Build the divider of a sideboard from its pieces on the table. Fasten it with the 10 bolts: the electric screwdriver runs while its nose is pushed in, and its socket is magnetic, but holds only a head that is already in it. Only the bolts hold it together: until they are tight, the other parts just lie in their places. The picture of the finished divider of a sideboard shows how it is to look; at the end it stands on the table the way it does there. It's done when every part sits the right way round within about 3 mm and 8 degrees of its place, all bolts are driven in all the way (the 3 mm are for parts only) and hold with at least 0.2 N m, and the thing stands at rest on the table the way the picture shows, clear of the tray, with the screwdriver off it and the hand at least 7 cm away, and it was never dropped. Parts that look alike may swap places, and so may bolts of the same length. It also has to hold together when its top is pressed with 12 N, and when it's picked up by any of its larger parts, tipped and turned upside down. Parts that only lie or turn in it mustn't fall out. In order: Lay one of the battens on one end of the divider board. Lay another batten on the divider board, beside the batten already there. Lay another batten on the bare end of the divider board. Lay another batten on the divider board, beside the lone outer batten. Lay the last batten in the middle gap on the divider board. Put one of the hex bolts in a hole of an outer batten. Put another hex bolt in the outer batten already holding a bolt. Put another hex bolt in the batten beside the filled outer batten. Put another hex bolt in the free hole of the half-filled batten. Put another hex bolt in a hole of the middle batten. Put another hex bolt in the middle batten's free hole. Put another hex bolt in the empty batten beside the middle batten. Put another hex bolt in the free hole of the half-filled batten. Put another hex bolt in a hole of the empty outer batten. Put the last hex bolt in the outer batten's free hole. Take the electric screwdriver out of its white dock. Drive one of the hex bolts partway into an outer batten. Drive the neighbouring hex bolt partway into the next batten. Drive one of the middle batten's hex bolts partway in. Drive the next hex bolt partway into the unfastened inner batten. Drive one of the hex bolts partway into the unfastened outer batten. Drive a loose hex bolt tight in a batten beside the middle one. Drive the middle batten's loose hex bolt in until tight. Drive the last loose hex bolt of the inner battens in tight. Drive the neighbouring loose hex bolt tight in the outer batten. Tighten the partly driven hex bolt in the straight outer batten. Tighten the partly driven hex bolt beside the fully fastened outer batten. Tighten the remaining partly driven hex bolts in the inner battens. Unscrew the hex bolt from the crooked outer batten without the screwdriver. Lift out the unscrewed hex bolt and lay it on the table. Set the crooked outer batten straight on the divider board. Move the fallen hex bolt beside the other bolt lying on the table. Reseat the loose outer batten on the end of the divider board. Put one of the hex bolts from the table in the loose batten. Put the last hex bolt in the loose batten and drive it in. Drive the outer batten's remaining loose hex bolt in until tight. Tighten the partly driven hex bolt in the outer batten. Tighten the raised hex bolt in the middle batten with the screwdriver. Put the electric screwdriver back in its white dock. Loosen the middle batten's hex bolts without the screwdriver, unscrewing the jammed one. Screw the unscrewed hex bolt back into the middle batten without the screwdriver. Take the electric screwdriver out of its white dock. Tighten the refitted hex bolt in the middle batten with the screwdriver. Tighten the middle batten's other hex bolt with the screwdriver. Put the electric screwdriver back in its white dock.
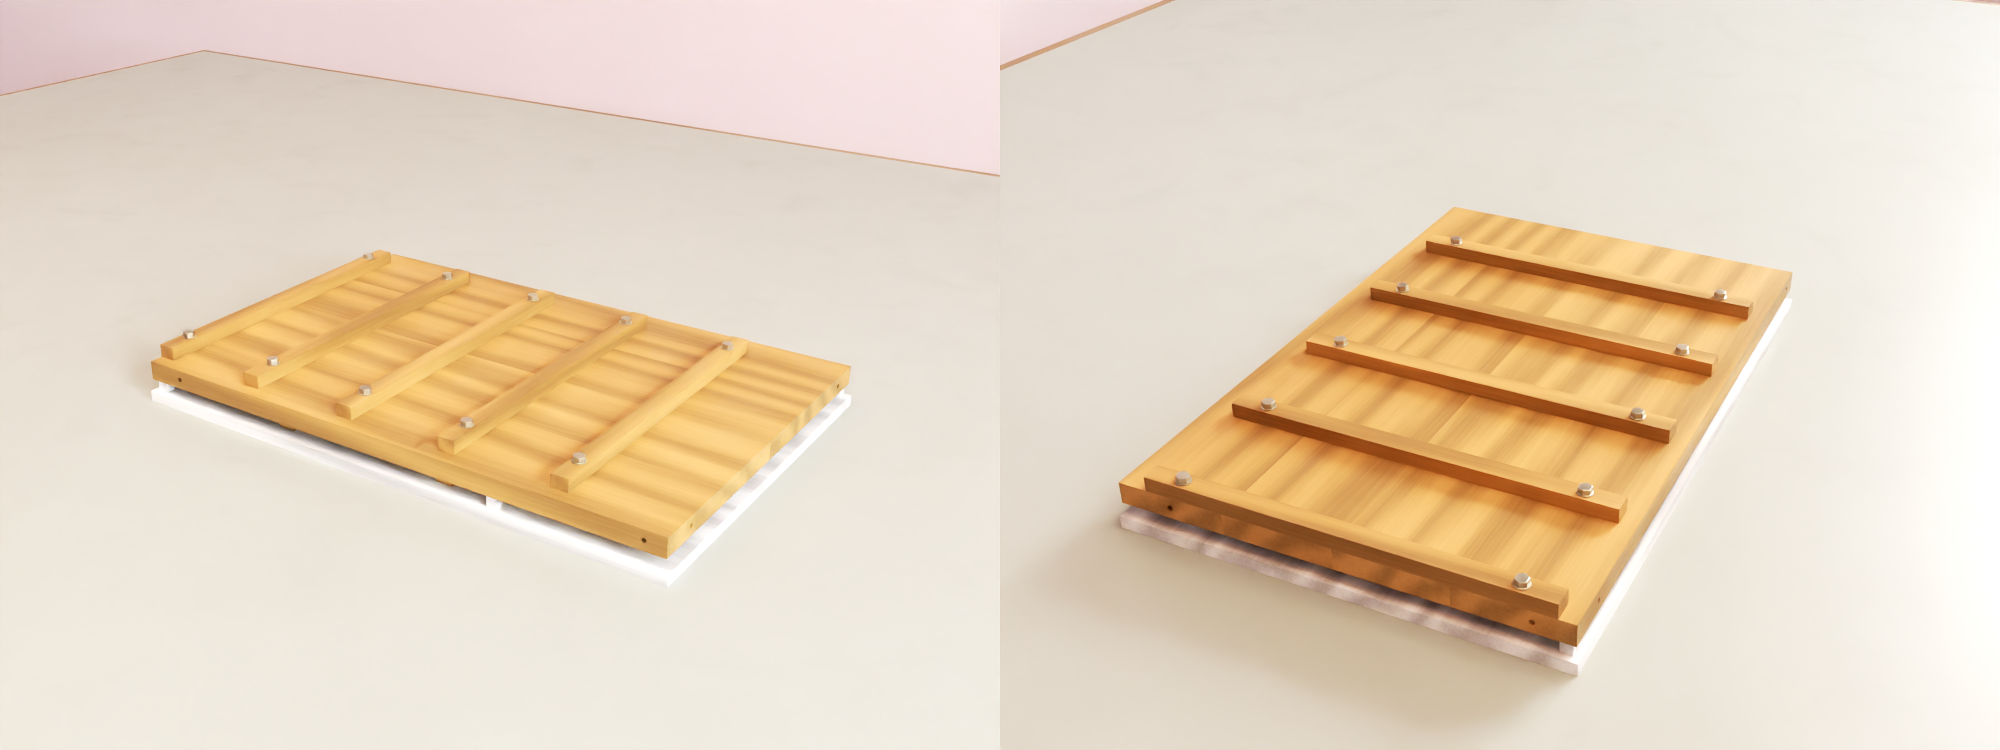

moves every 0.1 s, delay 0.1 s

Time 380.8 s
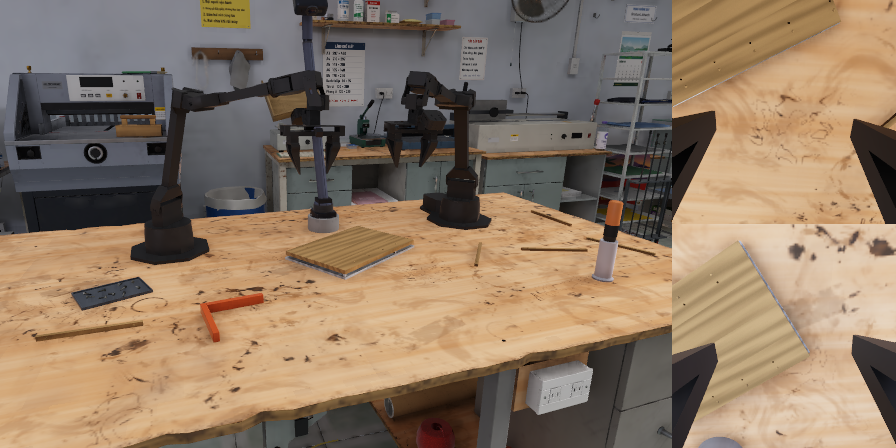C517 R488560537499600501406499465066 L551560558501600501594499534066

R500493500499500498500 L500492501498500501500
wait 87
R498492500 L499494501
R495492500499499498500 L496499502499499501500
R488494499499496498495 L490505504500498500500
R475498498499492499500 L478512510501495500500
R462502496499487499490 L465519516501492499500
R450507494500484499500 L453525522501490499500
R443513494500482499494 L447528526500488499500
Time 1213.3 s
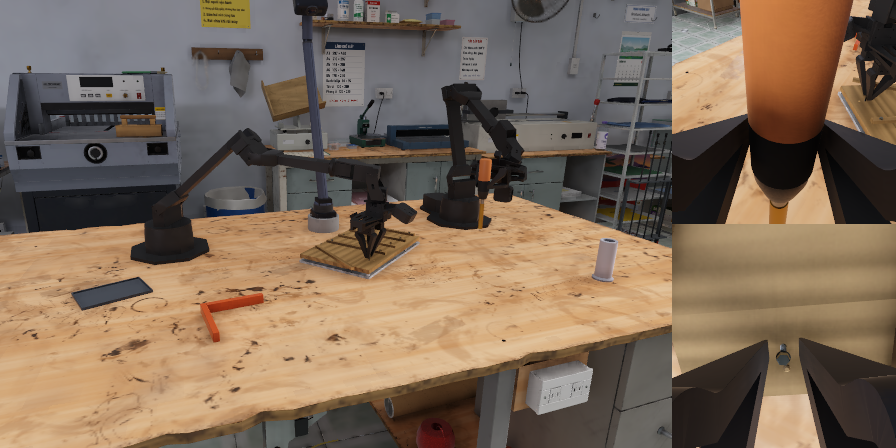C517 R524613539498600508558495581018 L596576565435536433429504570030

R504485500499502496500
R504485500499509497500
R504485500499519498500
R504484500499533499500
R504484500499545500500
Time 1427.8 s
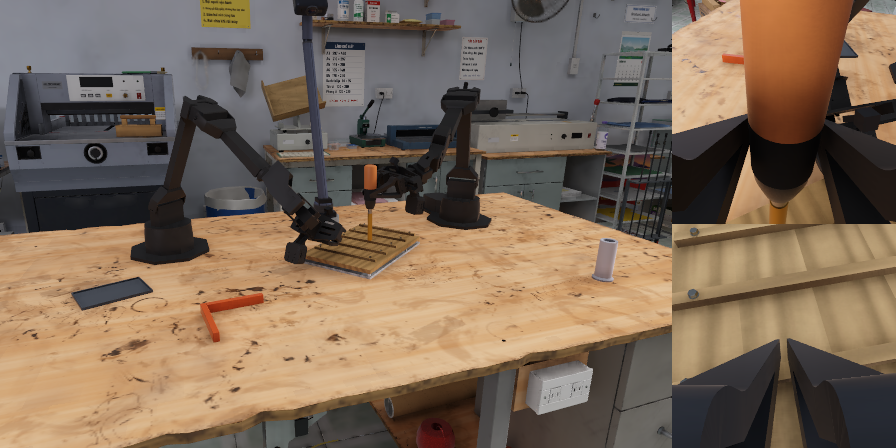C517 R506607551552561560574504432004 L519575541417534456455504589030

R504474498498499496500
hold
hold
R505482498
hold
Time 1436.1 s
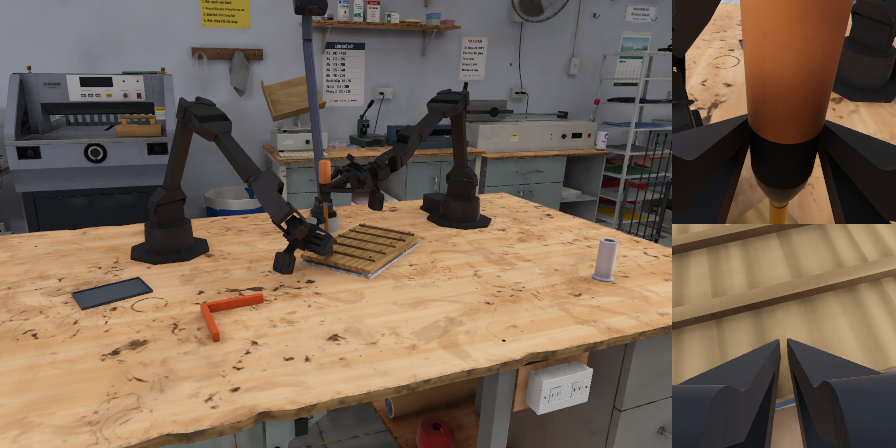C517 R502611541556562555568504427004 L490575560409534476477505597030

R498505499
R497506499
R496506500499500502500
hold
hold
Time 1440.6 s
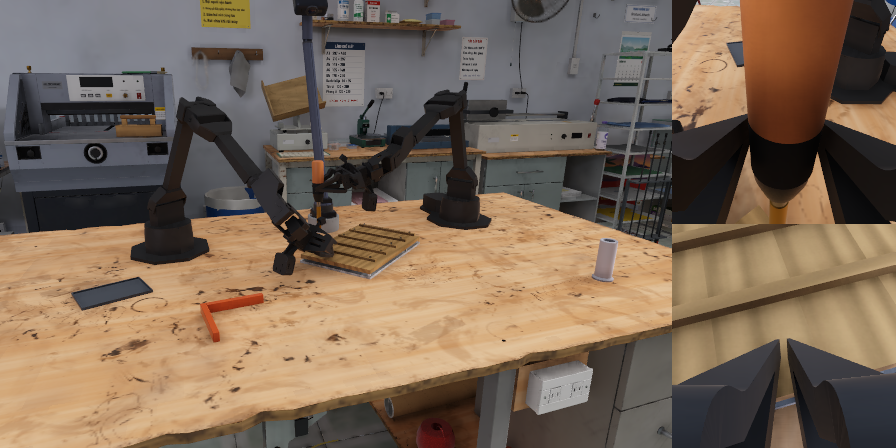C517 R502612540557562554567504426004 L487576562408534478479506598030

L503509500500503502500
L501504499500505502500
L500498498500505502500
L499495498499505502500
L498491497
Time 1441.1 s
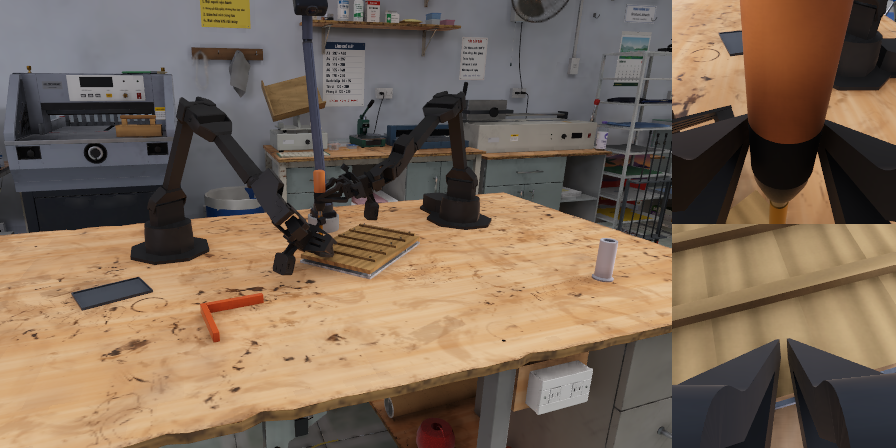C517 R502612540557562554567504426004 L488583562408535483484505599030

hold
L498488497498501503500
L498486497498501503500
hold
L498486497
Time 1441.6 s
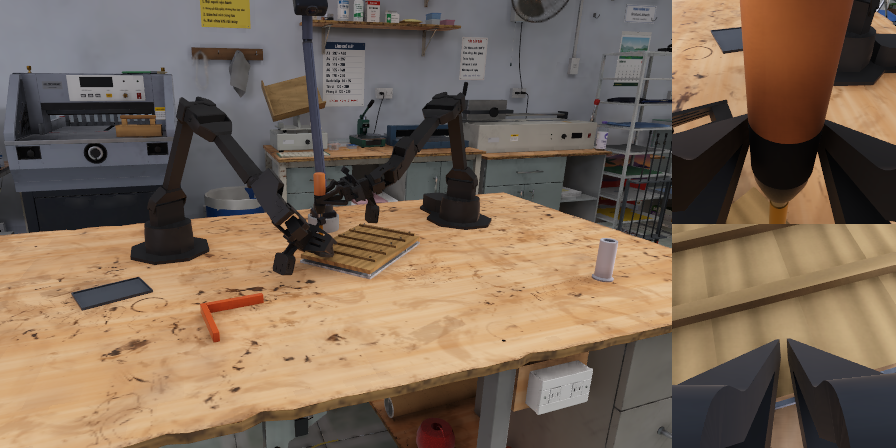C517 R502612540557562554567504426004 L488584563407535485486505599030

hold
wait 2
L498489498498501502500
L498491498498503502500
L498494498498504502500
L498494498498505503500
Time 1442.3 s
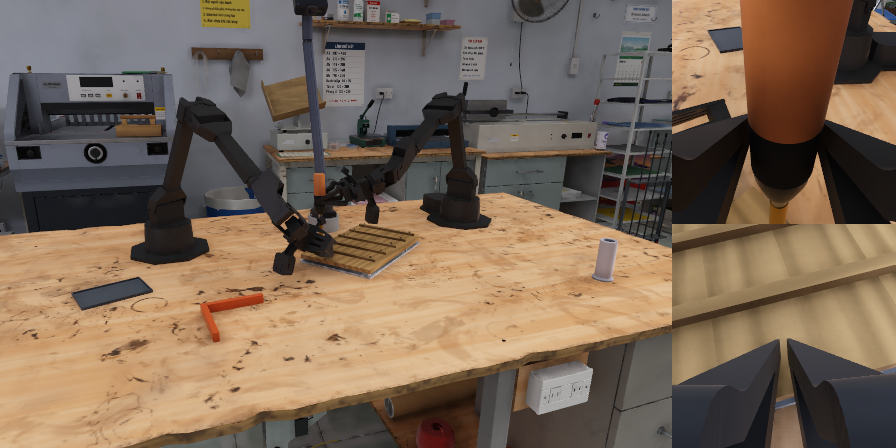C517 R502612540557562554567504426004 L488584563407535487488505599030

L498493497498504503500
L499497498499503501500
L500503498500501499500
L500506499501500499500
L502511499502500498500
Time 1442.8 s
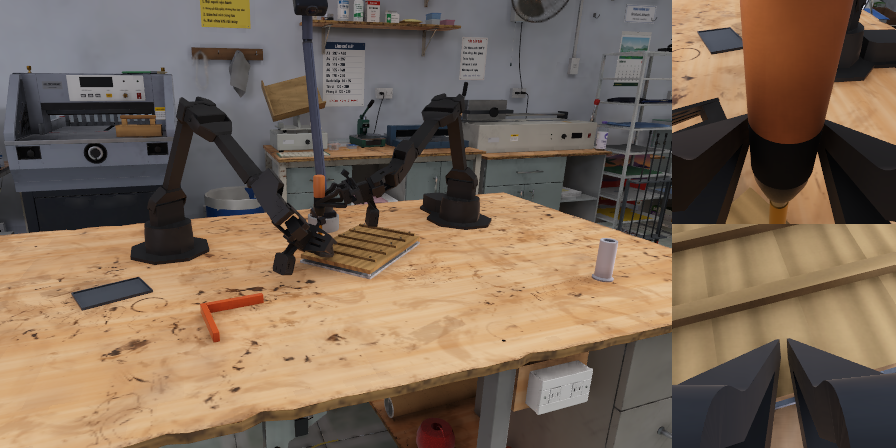C517 R502612540557562554567504426004 L488585563407534491492505600030

L502512499
hold
hold
hold
hold
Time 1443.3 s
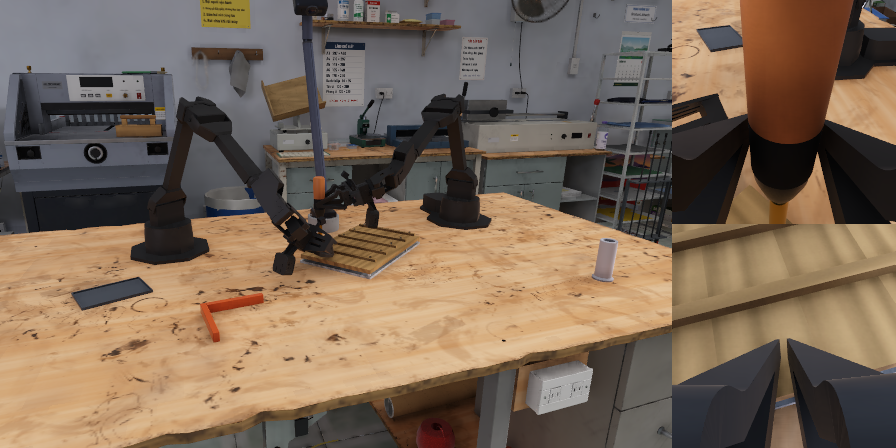C517 R502612540557562554567504426004 L488586563407535491492505600030

hold
hold
hold
L503510499502499497500
L503511499
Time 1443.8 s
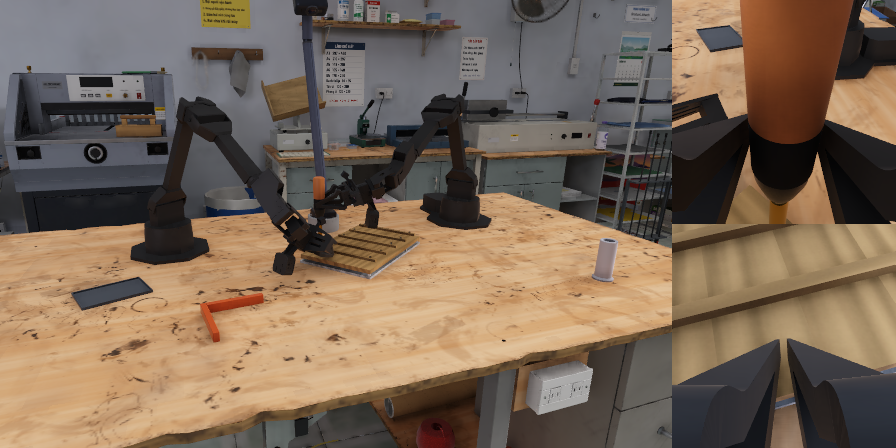C517 R502612540557562554567504426004 L488586563407535491492505600030

hold
L503511499
hold
hold
hold
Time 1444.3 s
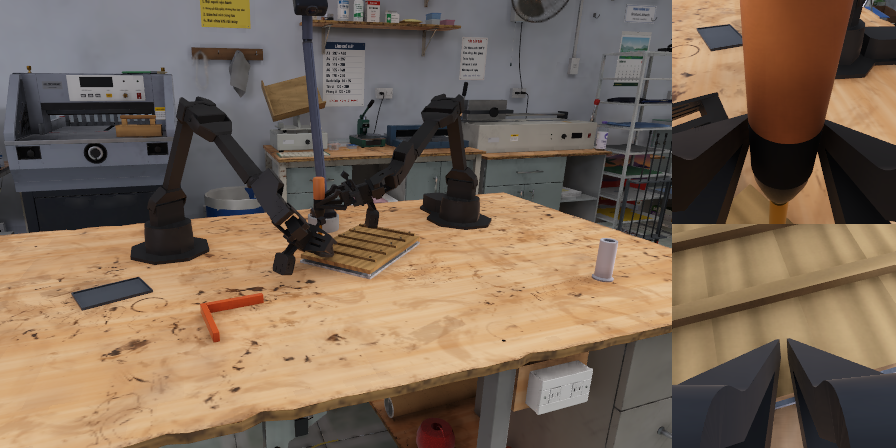C517 R502612540557562554567504426004 L488587563407535491492505600030

L503511499
hold
L503511499
hold
L503511499
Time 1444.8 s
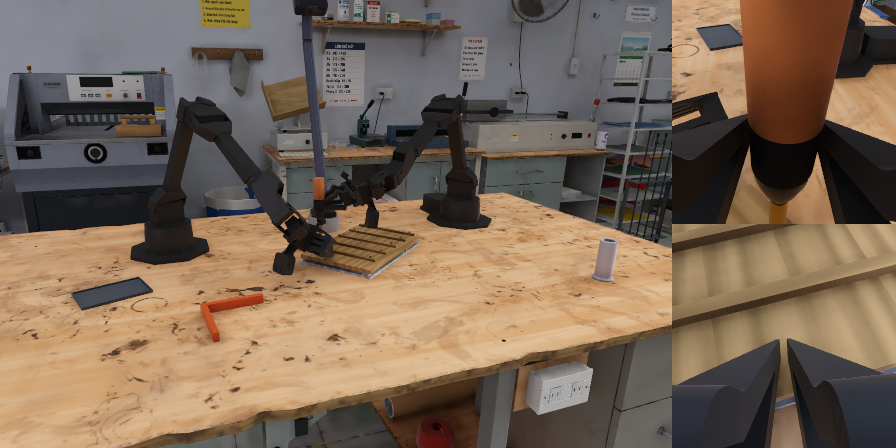C517 R502612540557562554567504426004 L488587563407535491492505600030

L503511499
hold
L503511499
hold
L503511499
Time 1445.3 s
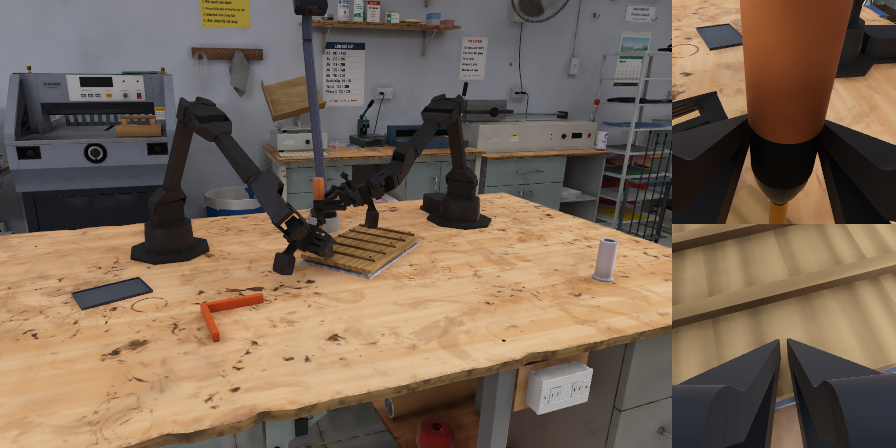C517 R502612540557562554567504426004 L488587563407535491492505600030

hold
hold
L503511499
hold
hold
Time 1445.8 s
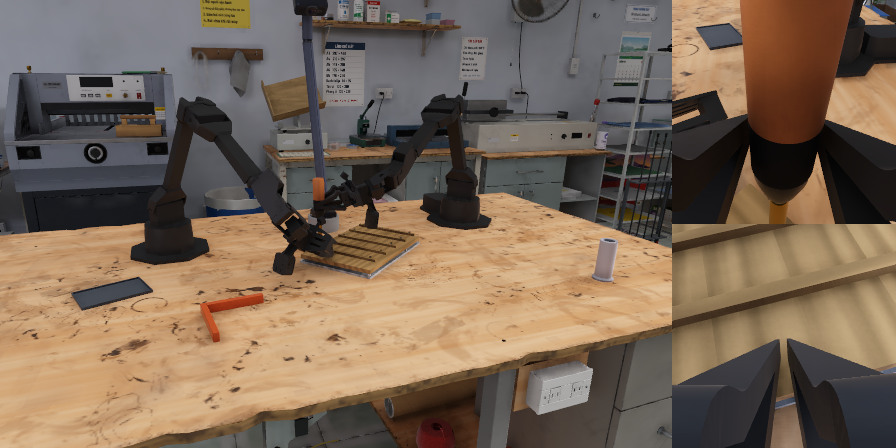C517 R502612540557562554567504426004 L488587563407535491492505600030

L503511499
hold
L504511499
hold
hold
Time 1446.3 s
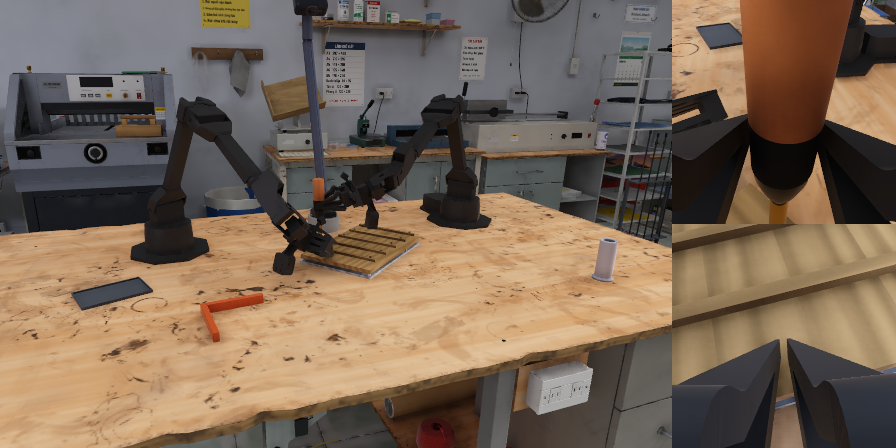C517 R502612540557562554567504426004 L488587563407535491492505600030

hold
hold
L504512500
hold
L503512499
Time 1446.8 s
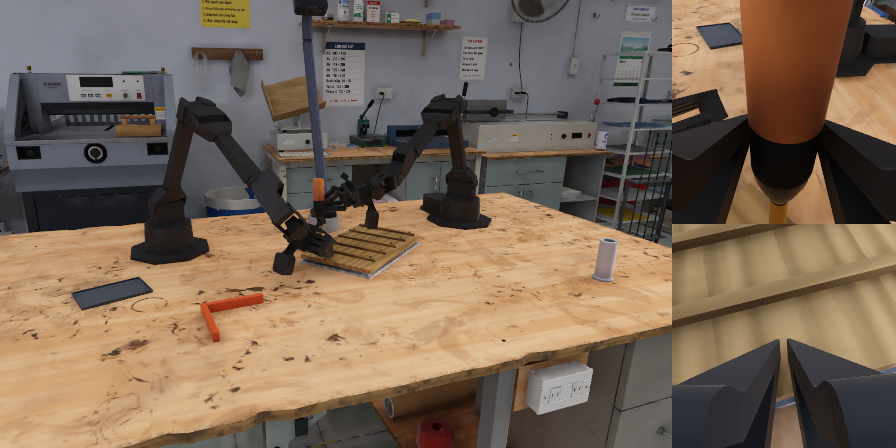C517 R502612540557562554567504426004 L488588563407535491492505600030

hold
L503512500
hold
hold
hold
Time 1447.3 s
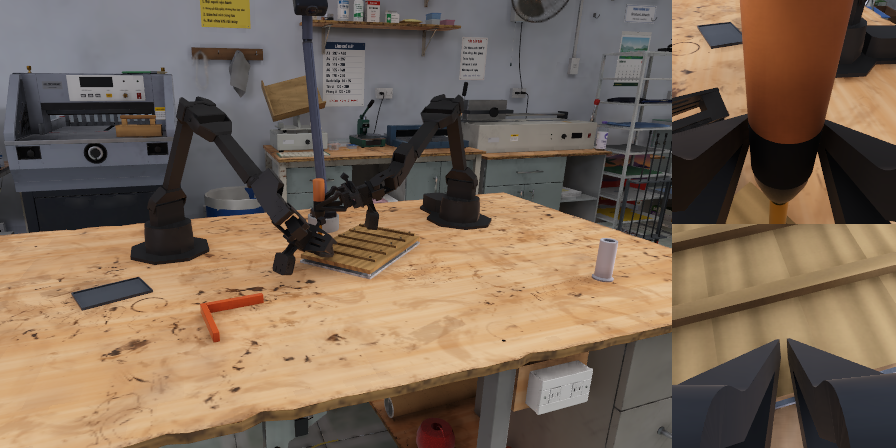C517 R502612540557562554567504426004 L488588563407535491492504600030

L503512501
hold
hold
hold
hold
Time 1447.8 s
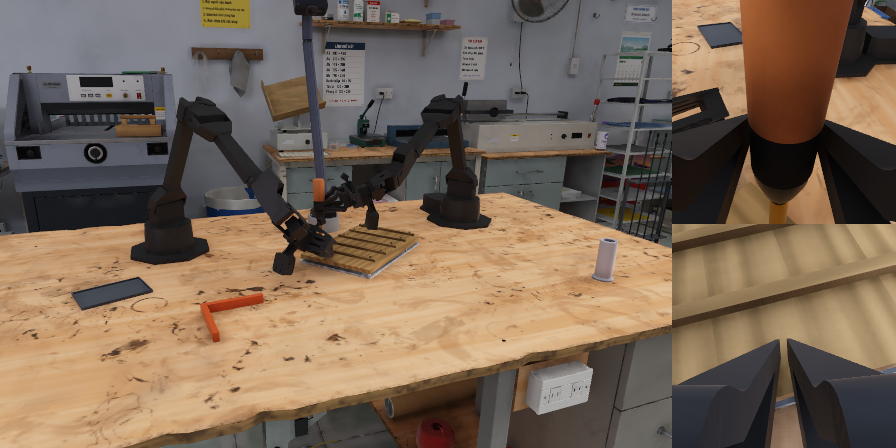C517 R502612540557562554567504426004 L488588563407535491492504600030

hold
hold
hold
L502502501500500499500
L500483501497500502500
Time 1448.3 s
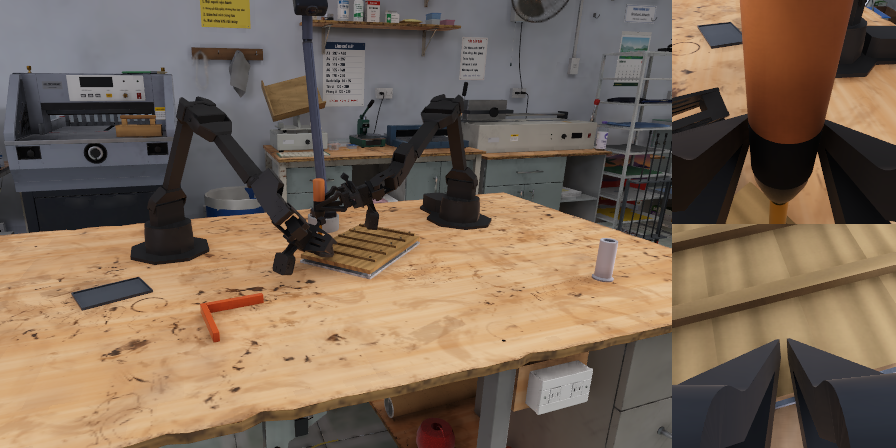C517 R502612540557562554567504426004 L488588563407535491492504600030

L499472501496499504500
L499469501
L499464500496498504500
L500454498496498504500
L505447494496496504500
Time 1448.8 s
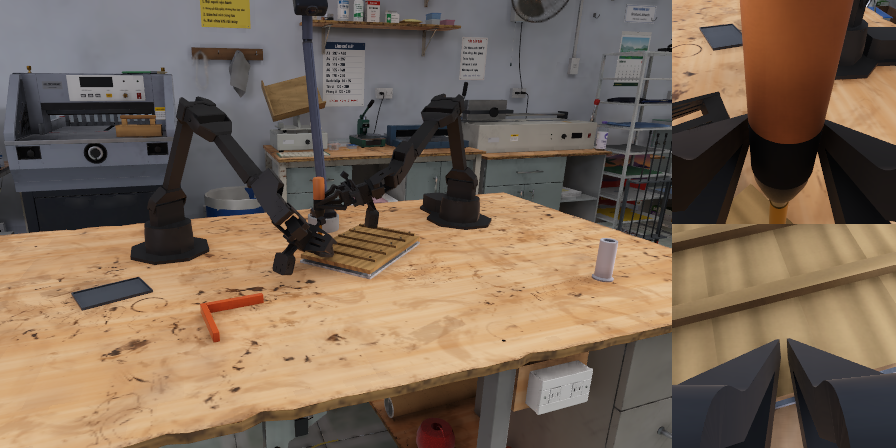C517 R502612540557562554567504426004 L488587563407535490491505599030

L515443488498493505500
L528449478495490504500
L543458467495486504500
L556466459496482503500
L562470455496479503500
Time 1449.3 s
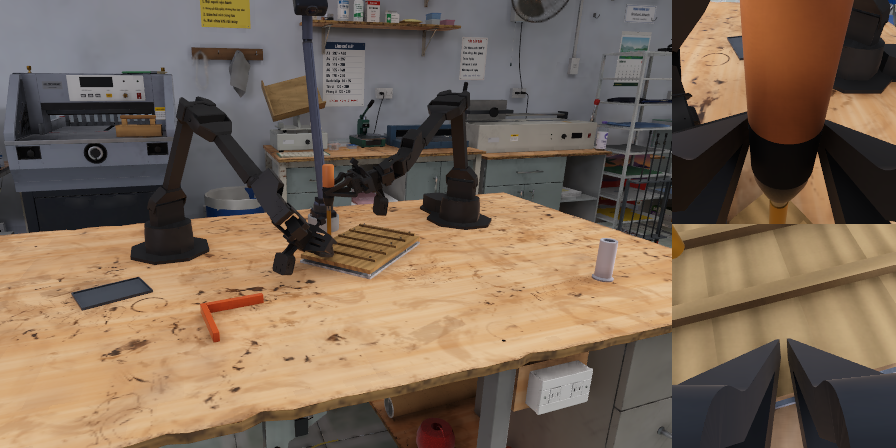C517 R502612540557562554567504426004 L496577557408535480480505598030

L561472457496480504500
L554474463496482504500
L541481473497486503500
L525489483498491502500
L511492492499495502500
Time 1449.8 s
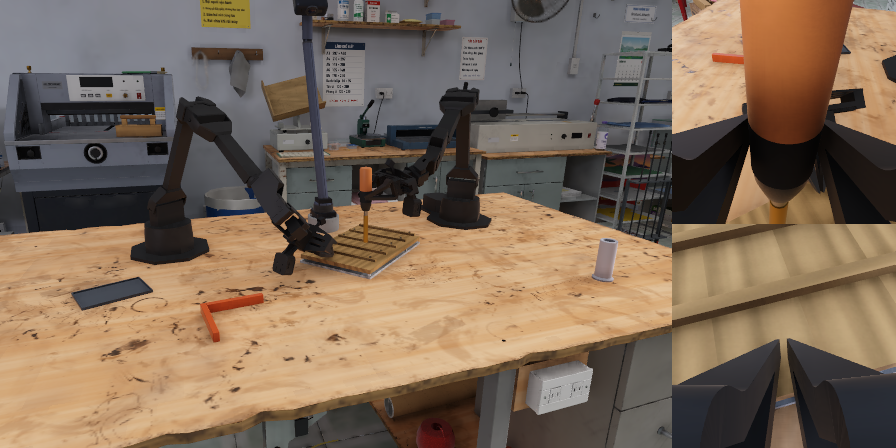C517 R502612540557562554567504426004 L517577541416535458457505590030

L503490497
hold
hold
hold
hold
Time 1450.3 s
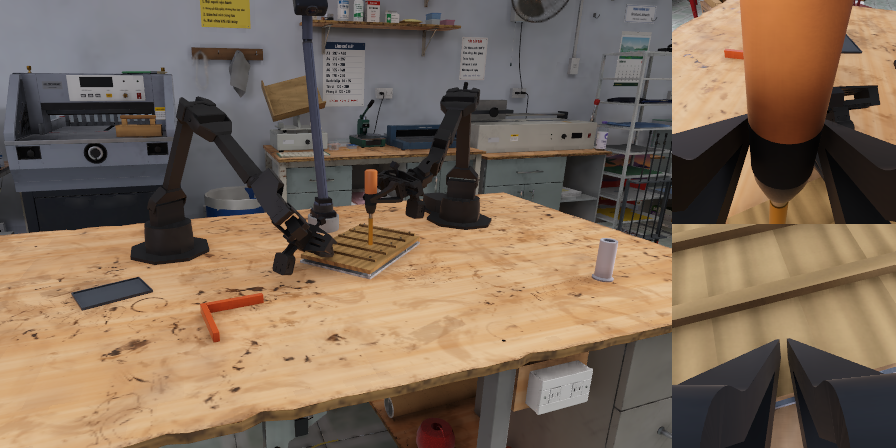C517 R502612540557562554567504426004 L519577540417535456455505589030

hold
hold
hold
hold
hold
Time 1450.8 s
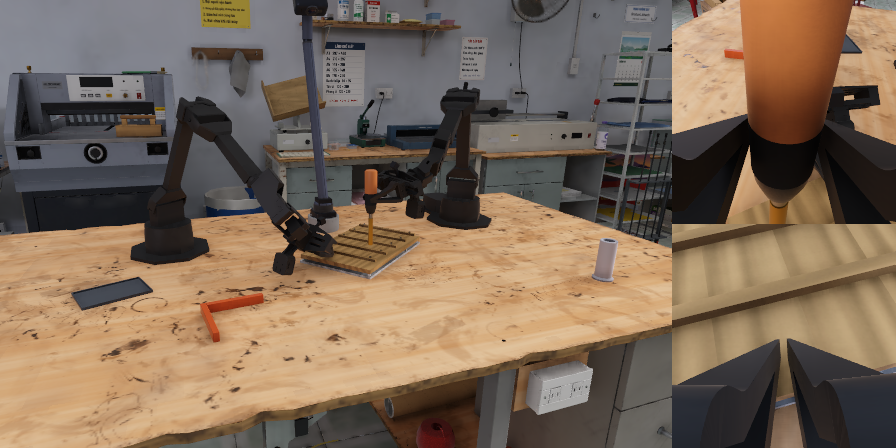C517 R502612540557562554567504426004 L519578540417535456455505589030

hold
hold
hold
hold
hold
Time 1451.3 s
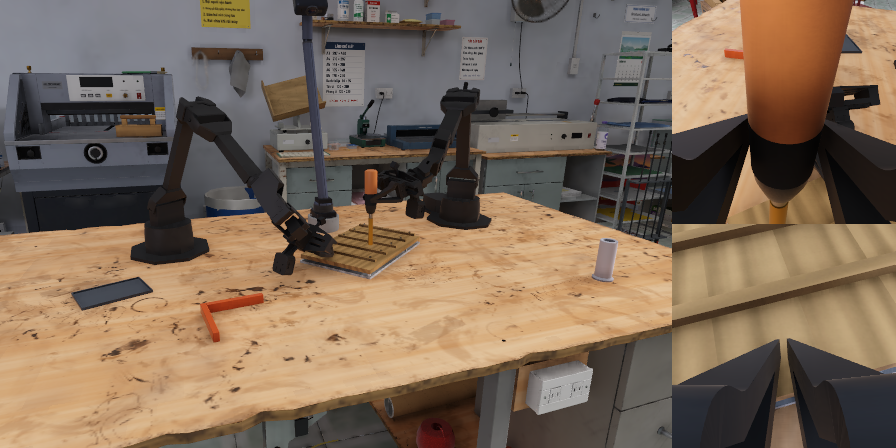C517 R502612540557562554567504426004 L519578540417535456455505589030

hold
hold
hold
hold
hold
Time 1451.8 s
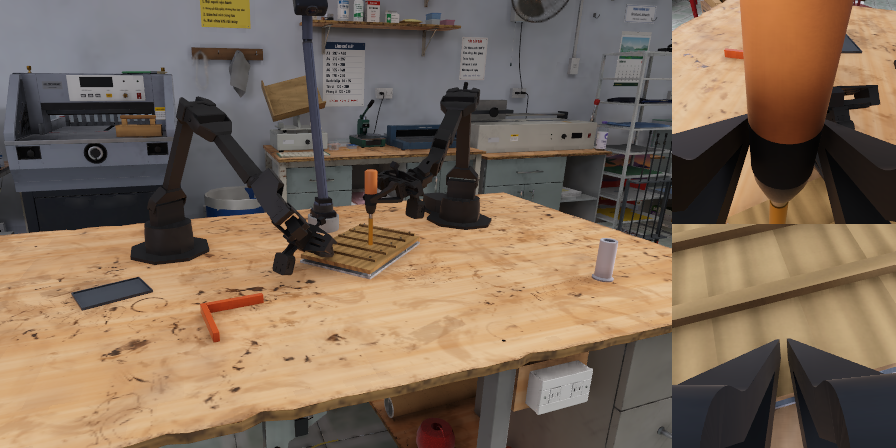C517 R502612540557562554567504426004 L519578540417535456455504589030

hold
hold
hold
hold
hold
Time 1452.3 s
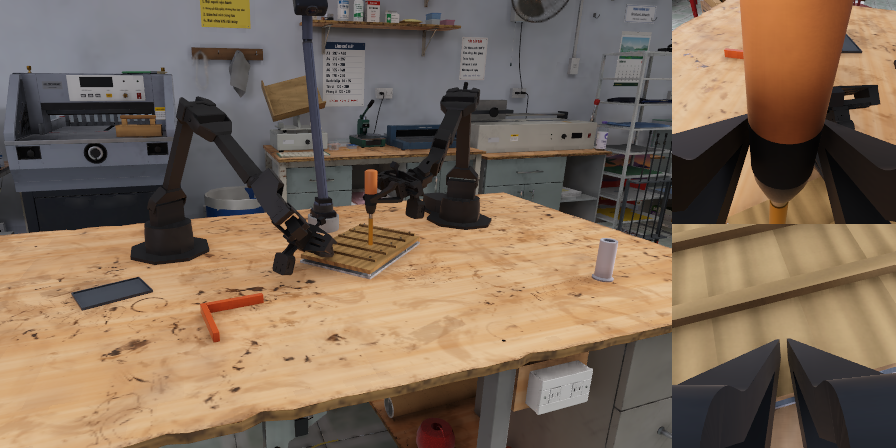C517 R502612540557562554567504426004 L519578540417535456455504589030

hold
hold
hold
hold
hold
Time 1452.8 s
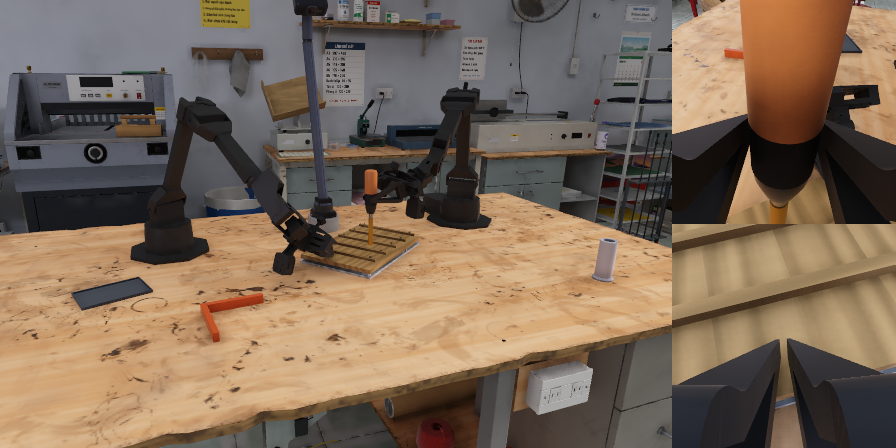C517 R502612540557562554567504426004 L519578540417535456455504589030

hold
hold
hold
hold
hold
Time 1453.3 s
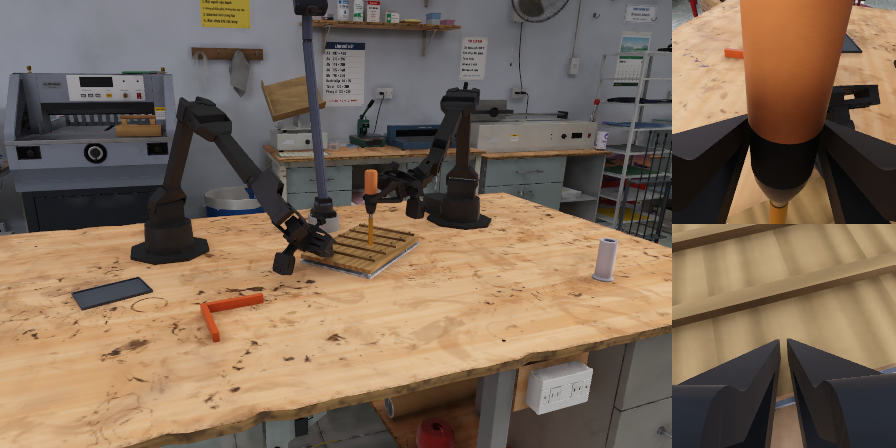C517 R502612540557562554567504426004 L519578540417535456455504589030

hold
hold
hold
hold
hold
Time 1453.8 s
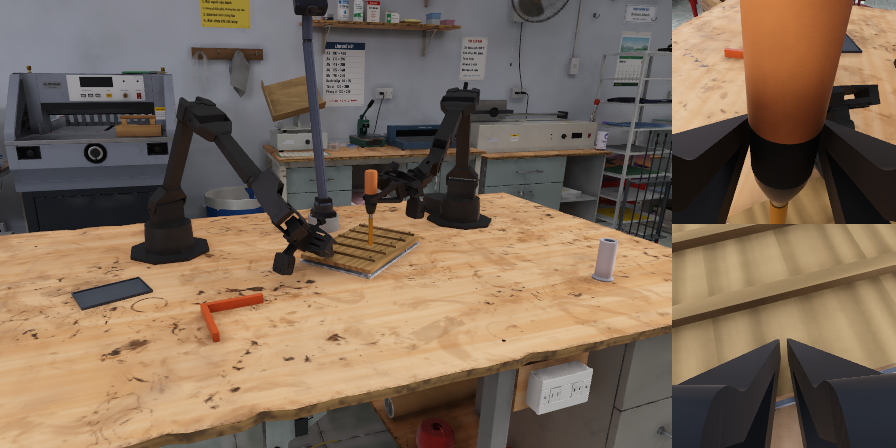C517 R502612540557562554567504426004 L519578540417535456455504589030

hold
hold
hold
hold
hold
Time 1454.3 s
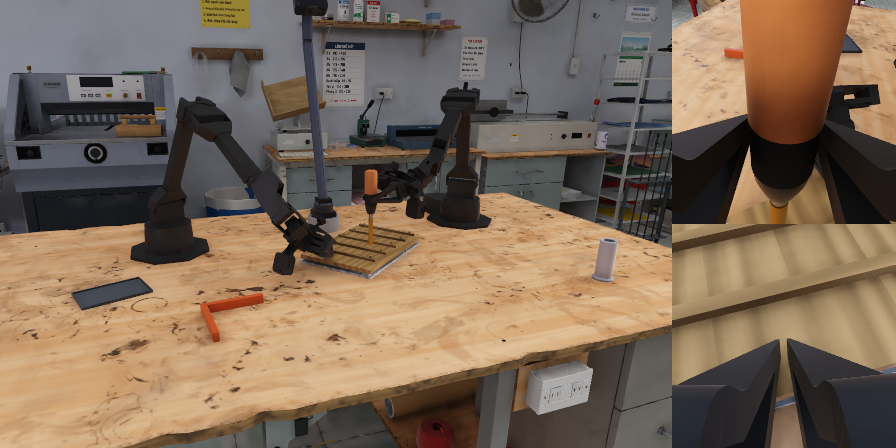C517 R502612540557562554567504426004 L519578540417535456455504589030

hold
hold
hold
hold
hold
